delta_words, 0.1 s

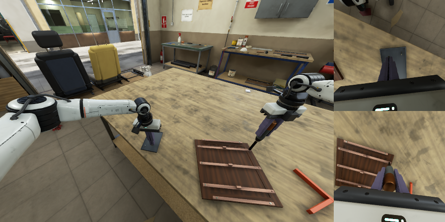R 461 415 351, 0 100 1, 100 -1 5, 30. L -83 538 387, 10 100 0, -98 9 18, 2. Base. Camera 1333, 0 62 78, 100 0 0

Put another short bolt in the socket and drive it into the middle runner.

R down 6 near 2 tipnear 1 close 30 L right 17 up 5 near 2 tipnear 2 ccw 12 tipright 9 close 1 B500500500
